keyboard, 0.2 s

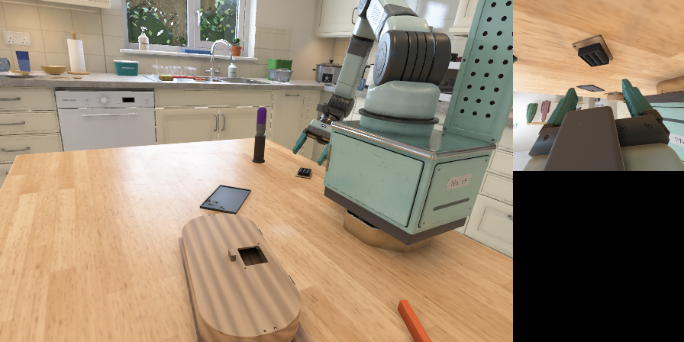R 190 296 983, -51 69 -52, 81 17 -56, 84. Camera 370, 2 35 94, 100 -7 0

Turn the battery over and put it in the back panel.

> a1 r1 w1 k5 e16 j2
